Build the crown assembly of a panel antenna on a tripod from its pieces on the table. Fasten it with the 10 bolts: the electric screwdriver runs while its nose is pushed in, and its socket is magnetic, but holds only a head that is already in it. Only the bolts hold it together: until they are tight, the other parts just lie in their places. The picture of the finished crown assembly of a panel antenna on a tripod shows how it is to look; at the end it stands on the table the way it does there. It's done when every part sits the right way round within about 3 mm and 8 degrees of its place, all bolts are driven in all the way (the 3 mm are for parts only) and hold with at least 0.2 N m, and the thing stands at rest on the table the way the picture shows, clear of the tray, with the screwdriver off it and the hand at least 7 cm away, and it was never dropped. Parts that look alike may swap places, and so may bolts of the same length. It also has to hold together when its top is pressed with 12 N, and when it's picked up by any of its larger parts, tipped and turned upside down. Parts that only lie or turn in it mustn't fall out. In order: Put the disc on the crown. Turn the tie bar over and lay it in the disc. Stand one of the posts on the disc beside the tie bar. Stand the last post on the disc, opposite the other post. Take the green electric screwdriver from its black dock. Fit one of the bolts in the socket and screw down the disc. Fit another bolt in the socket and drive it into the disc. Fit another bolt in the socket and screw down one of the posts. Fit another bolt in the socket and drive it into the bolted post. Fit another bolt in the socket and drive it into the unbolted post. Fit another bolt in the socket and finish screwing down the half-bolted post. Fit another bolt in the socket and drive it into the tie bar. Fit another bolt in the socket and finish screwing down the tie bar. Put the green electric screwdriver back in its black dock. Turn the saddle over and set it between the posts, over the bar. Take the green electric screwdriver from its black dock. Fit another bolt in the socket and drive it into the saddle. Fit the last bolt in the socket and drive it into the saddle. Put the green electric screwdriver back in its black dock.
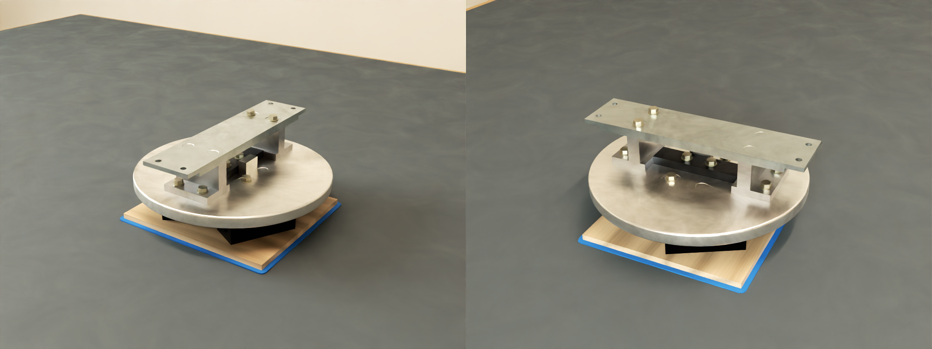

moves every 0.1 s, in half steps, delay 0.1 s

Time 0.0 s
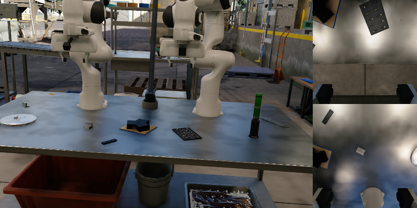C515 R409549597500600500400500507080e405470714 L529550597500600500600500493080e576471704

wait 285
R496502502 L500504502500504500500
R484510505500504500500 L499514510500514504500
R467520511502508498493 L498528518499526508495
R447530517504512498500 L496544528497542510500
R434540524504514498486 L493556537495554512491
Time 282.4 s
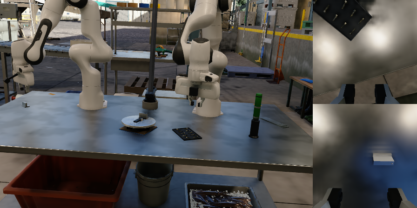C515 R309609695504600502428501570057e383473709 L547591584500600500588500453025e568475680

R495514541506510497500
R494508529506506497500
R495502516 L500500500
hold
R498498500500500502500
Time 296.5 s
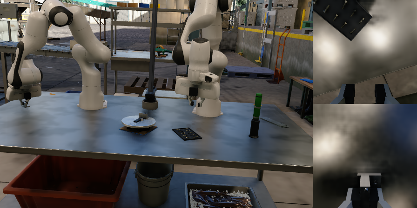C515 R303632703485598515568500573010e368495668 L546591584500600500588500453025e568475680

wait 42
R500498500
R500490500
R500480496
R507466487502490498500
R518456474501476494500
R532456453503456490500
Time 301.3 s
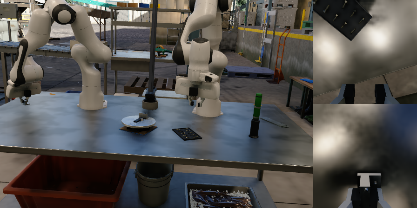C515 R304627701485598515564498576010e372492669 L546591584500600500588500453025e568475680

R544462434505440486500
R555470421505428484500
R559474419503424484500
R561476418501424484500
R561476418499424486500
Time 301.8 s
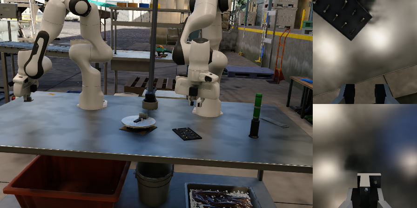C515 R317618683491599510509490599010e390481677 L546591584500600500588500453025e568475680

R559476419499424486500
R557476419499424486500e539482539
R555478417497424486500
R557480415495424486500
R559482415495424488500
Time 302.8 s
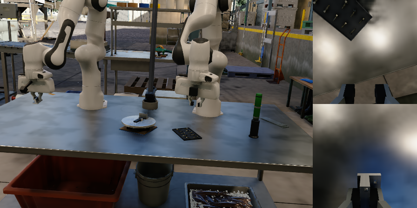C515 R349607640505600500403505523010e407473693 L546591584500600500588500453025e568475680

R583488433492448495500
R587488438492456497500
R590490444494464497500
R592492450494468497500e521500510
R594492454494472497500
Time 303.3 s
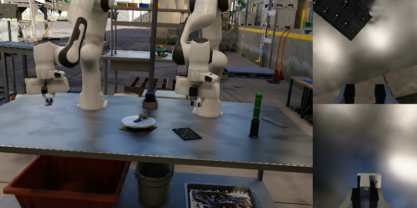C515 R371604624509600497402509480010e414473695 L546591584500600500588500453025e568475680

R594492454494474499500
R594492452496474498500
R594492452496474498500e488498499
R592492452494474497500
R594490450494474497500e483500489
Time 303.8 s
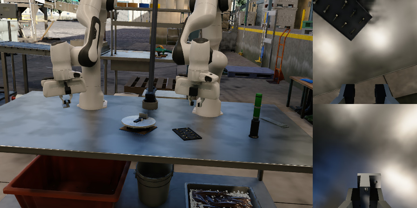C515 R396602611511599495410508456010e416474696 L546591584500600500588500453025e568475680

R599494457494474497500e511506485
R604500467494474499500
R604506477494474499500
R605508487494474499500
R604510499494476499500
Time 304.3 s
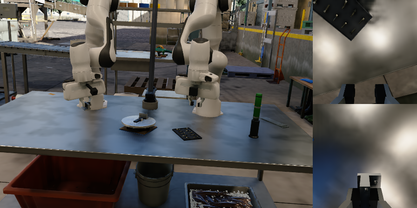C515 R423602602514599494424507435010e420475693 L546591584500600500588500453025e568475680

R605514509494478499500
R602518521494480499500
R599520528494480499500
R597520528496480498500e541512510
R599522528496480498500
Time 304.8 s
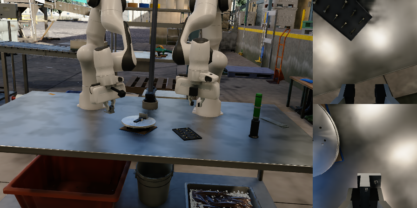C515 R451606606516598492438503421010e430478693 L546591584500600500588500453025e568475680

R599524526496480498500
R595528526494482501500
R576532524496484500500
R554536519498488498500e544526500
R527530510
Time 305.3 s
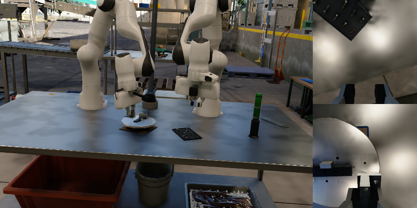C515 R474614613517598491452500412010e443483695 L546591584500600500588500453025e568475680

R513524507 Le492502503
R502514502498500500500
hold
R498500498500500500500
R498500498
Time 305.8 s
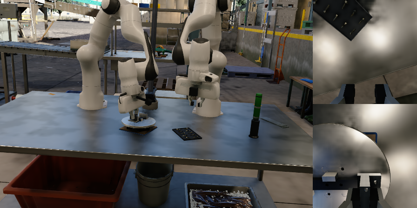C515 R477618614518598490454500411010e448487694 L546591584500600500588500453025e567475680

hold
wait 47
R500502500
R498504500
R498506500
R500508500
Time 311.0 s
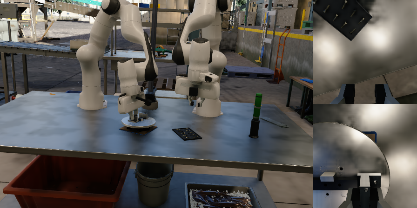C515 R476619614518598490453500411010e448487694 L546591584500600500588500453025e567475680

R500508500500498500500
R500508502
hold
R502504502
hold
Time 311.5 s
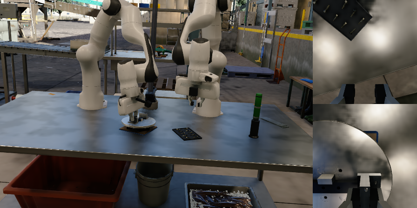C515 R476621614519598490454500411010e449488693 L546591584500600500588500453025e567475680

R500502500
R500502500
hold
R500502500
R500502500
hold
R500502500
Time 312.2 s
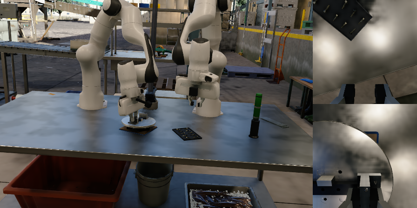C515 R477621614519598491454500411010e450488693 L546591584500600500588500453025e567475680

hold
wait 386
R500502500500500500515 L502500496500498502505
R500502500500500500509 L507496489501490508500
R500498500 L514494479501478516500
R498490500 L523490466504466526500
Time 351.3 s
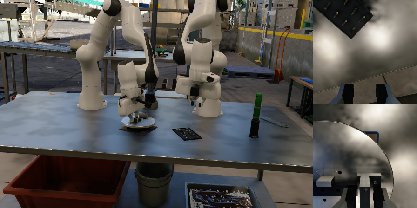C515 R477622614519598490454500411019e450489692 L547591583496600500591504458030e567475680

R496478500 L530488457509456535504
R494466499 L538484447516448541500
R485452493 L539482440520444544504
R467440485 L539480438524444546500
R447432472500502502500 L541480440530444546504
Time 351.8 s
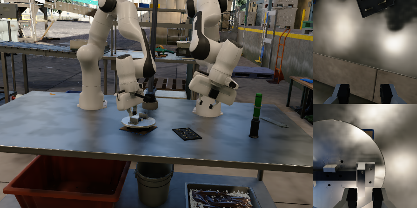C515 R474613613519598490454500411019e444484695 L556587570462592503592538503038e563479672

R432436460502502502500 L543482442534448545500
R424444452502502504500e442476499 L551484445538450545504
R417446449502502504500 L564484452544454544500
R418448455502504504500 L577488461546458544503
R413454465505504506500 L591496480546464542500e554556425
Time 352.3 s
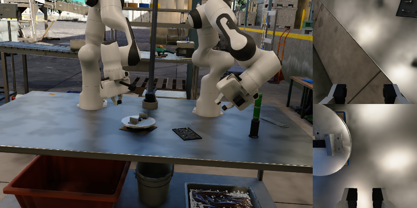C515 R455597602517598491453500412019e427476695 L569582556427568506559557557048e565489652

R410462482505504508500 L598504498541470537500
R408474502505506508500 L598510514535480529500
R407486518505506510500 L592512524528486526504
R407494534507506511500 L591516534526488522500
R409500544507506511500 L592520542526488520500e554536473
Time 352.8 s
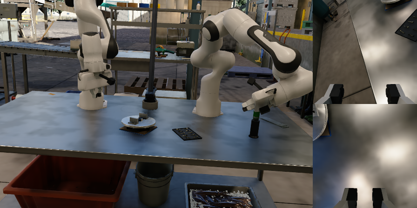C515 R431589602509599495449501414019e398473695 L594584557410544507528546584053e580501638

R416504547507508511500 L585524551524490518500
R430506544507506509500 L578528562524492518500
R449504535505504508500 L572528568524494518500
R466504523503502506500 L566530573521494516504
R483502512 L561528579519496514500e538526493
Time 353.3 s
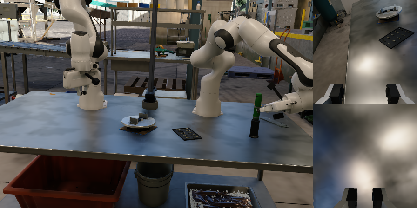C515 R412590612501600499444500417019e381474705 L615591572404528507515530594053e594509633

R493502507502500502500 L555526584519496514505
L551530584521498514500
L551532582521498512500
L549534578519498512500e540538493
L549530576519498512500
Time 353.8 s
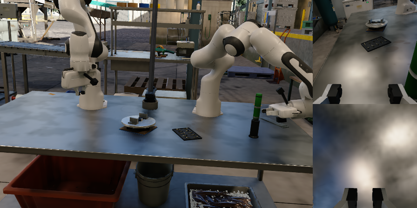C515 R411591614500600500444500417019e380474707 L629598594401514507509513599058e605516632

R500500500 L546530572517500513500
L542526563515500511505
L530520546511500507500
L521510530506502505500
L511502515504502504500
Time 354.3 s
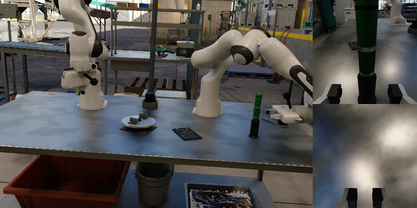C515 R410591614500600500444500417019e380474707 L639605610400505507507501600058e615525632

L505502506502500502505
L500502502
L500502502500500500497
hold
hold
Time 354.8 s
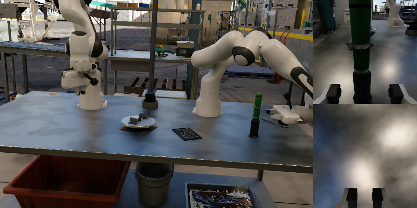C515 R411591614500600500444500417019e380474707 L640605611400503507507500600060e617526632

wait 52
L500500500500500500503
L492500499
L478502498500500500494
L460504497e467488491
L446504497
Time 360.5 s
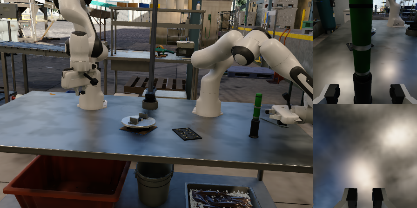C515 R411591614500600500444500417019e380474707 L638605611400503507507500600063e615525632

L444504499
L452504502
L462504505
L472498502
L482498502
